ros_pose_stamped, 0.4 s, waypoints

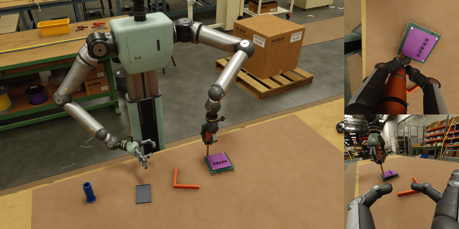R 412 -88 150, 57 82 -4, 82 -57 -1, 36, tips 0 -28 129, 23 103 129, 0 26 131, -23 103 129. L 456 210 152, -4 -4 -100, 98 19 -5, 21, tips 0 15 144, 23 9 141, 0 -24 149, -23 4 143. Base. Camera 1501 -323 1190, -77 25 -59, 34 94 -5
right_pose: {position: {x: 0.4124, y: -0.0879, z: 0.1499}, orientation: {x: -0.639, y: -0.331, z: -0.615, w: 0.323}}
right_gripper: {position: 0.0362}
right_thumb: {thumb_x: 0.0000, thumb_y: -0.0277, thumb_z: 0.1287}
right_index: {index_x: 0.0230, index_y: 0.1029, index_z: 0.1289}
right_middle: {middle_x: 0.0000, middle_y: 0.0262, middle_z: 0.1306}
right_ring: {ring_x: -0.0230, ring_y: 0.1030, ring_z: 0.1289}
left_pose: {position: {x: 0.4560, y: 0.2105, z: 0.1517}, orientation: {x: -0.636, y: -0.771, z: 0.028, w: 0.005}}
left_gripper: {position: 0.0212}
left_thumb: {thumb_x: 0.0000, thumb_y: 0.0151, thumb_z: 0.1445}
left_index: {index_x: 0.0230, index_y: 0.0092, index_z: 0.1410}
left_middle: {middle_x: 0.0000, middle_y: -0.0238, middle_z: 0.1491}
left_ring: {ring_x: -0.0230, ring_y: 0.0045, ring_z: 0.1434}
base: {forward: 0.0000, left: 0.0000, turn_left: 0.000}

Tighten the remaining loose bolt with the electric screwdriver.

right_pose: {position: {x: 0.4125, y: -0.0879, z: 0.1492}, orientation: {x: -0.639, y: -0.330, z: -0.615, w: 0.324}}
right_gripper: {position: 0.0361}
right_thumb: {thumb_x: 0.0000, thumb_y: -0.0276, thumb_z: 0.1297}
right_index: {index_x: 0.0230, index_y: 0.1029, index_z: 0.1291}
right_middle: {middle_x: 0.0000, middle_y: 0.0263, middle_z: 0.1305}
right_ring: {ring_x: -0.0230, ring_y: 0.1030, ring_z: 0.1291}
left_pose: {position: {x: 0.4580, y: 0.2105, z: 0.1516}, orientation: {x: -0.636, y: -0.772, z: 0.023, w: 0.005}}
left_gripper: {position: 0.0067}
left_thumb: {thumb_x: 0.0000, thumb_y: -0.0004, thumb_z: 0.1380}
left_index: {index_x: 0.0230, index_y: 0.0095, index_z: 0.1408}
left_middle: {middle_x: 0.0000, middle_y: 0.0055, middle_z: 0.1371}
left_ring: {ring_x: -0.0230, ring_y: 0.0016, ring_z: 0.1447}
base: {forward: -0.0001, left: -0.0001, turn_left: 0.000}
